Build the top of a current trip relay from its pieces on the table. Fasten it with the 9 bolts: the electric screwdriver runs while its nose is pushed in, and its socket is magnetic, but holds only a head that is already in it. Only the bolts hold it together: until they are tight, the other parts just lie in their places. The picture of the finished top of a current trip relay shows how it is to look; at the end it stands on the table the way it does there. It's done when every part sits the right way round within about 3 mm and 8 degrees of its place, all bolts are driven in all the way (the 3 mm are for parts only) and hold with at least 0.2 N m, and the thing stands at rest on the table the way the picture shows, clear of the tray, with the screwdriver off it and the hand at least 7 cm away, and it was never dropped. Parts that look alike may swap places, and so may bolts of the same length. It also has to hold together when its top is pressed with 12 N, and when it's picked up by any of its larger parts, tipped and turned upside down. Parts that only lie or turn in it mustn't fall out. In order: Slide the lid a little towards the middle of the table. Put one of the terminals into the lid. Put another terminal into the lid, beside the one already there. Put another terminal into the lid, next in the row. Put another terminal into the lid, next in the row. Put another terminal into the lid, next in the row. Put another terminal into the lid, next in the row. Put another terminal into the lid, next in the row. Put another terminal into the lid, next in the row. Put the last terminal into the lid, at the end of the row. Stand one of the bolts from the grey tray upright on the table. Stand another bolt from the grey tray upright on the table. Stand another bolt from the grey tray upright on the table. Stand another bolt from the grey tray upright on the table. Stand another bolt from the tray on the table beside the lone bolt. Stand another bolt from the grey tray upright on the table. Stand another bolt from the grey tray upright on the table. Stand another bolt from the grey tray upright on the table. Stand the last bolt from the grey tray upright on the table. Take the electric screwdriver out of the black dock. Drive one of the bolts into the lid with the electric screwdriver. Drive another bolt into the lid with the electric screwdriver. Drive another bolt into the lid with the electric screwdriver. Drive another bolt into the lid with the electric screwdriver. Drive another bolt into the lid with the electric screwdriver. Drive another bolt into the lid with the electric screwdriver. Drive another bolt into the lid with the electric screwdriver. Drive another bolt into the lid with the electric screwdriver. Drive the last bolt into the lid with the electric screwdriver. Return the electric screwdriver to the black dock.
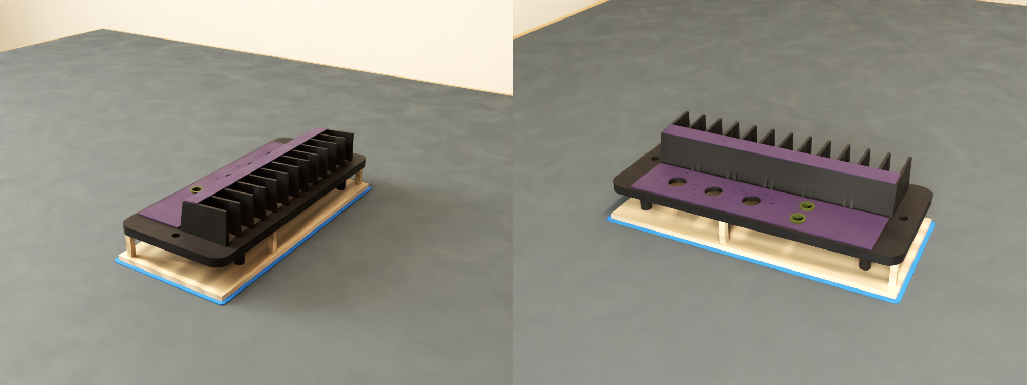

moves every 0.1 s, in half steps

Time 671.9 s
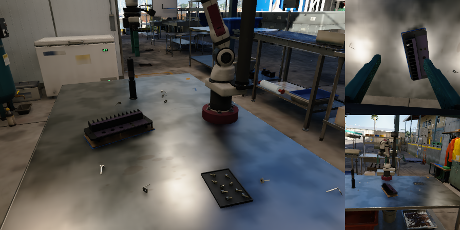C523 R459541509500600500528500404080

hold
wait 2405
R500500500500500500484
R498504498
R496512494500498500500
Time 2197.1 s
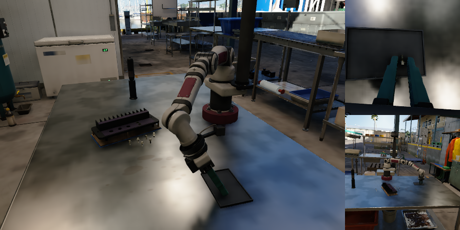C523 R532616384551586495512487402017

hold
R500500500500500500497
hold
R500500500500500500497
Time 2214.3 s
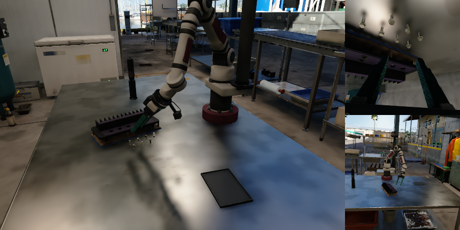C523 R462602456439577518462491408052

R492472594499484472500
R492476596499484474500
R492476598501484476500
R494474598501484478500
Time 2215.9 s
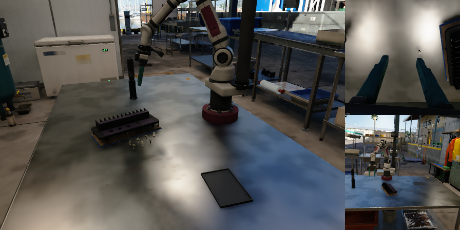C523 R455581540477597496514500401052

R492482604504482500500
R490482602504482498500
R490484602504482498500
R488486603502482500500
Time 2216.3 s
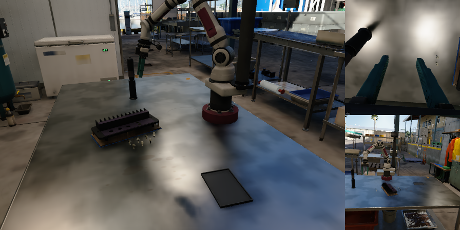C523 R453576564478597494528501404052

R488486601502484500500
R490484600502484498500
R488486599502482498500
R486490597502482496500
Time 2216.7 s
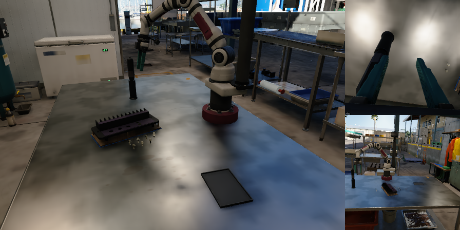C523 R451573585480598491541500409052

R475500575502486496500
R461514540502492498500
R456522508502496500500
R460522492
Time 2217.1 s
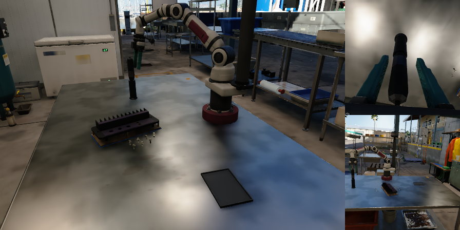C523 R444575595483598490548499412052

R467520487
R473516487
R480512491
R484508495
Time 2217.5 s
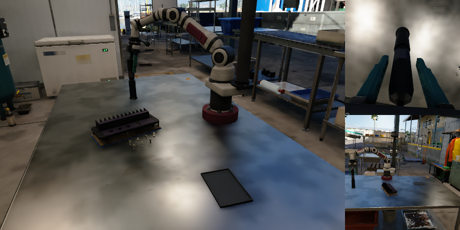C523 R438578592483598490548499412052

R488506494
R492506494
hold
R496502498
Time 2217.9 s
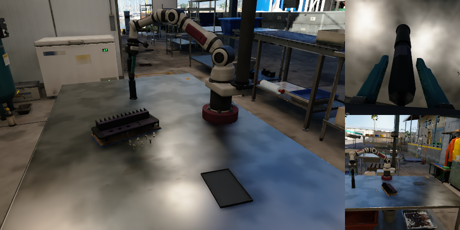C523 R437579591483598490548500412052

hold
hold
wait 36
R500500500500500500460
R500500500500500500460
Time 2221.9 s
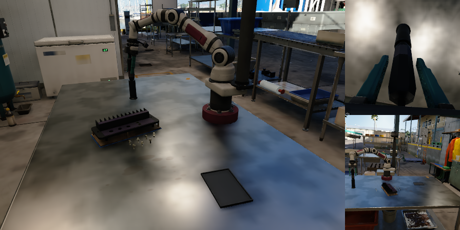C523 R436579591483598490548500412046

R500500500500500500460
R500500500500500500461
R500500500
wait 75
R500498500
R500496500
R500490500
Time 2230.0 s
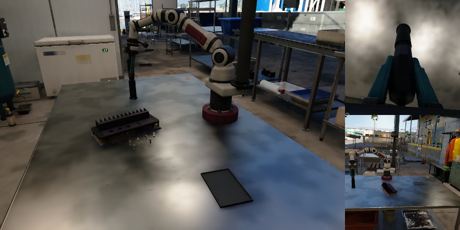C523 R436579591483598490548500412033

R502480500
R504472500502500502500
R504462498
R504448498502500504500
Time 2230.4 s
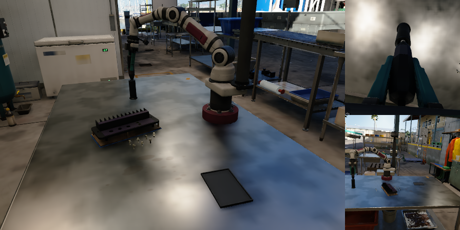C523 R437574591482598491547501412033

R504438498502500504500
R506428496502500504500
R508418494504500506500
R509420482
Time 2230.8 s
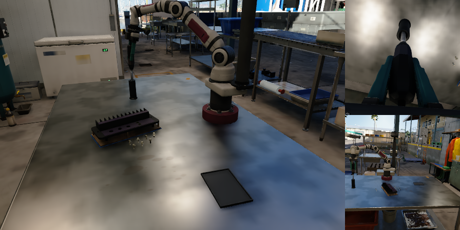C523 R438559590478597494547505412033

R509430464500498502500
R508460442500496498500
R505502420498496496500
R502522408496498496500
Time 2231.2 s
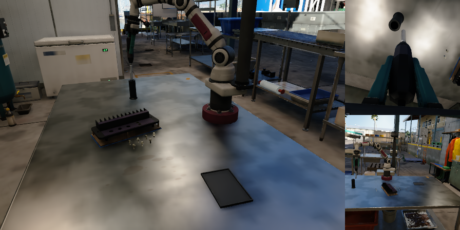C523 R439550581478597494549506413033

R500526406496498496500
R500526408498498496500
R502526406498496496500
R502524406
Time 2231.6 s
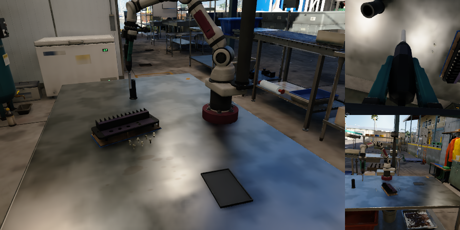C523 R439556561480598493550503413032

R502524408498498498500
R503524412496498496500
R503526418
R503524428
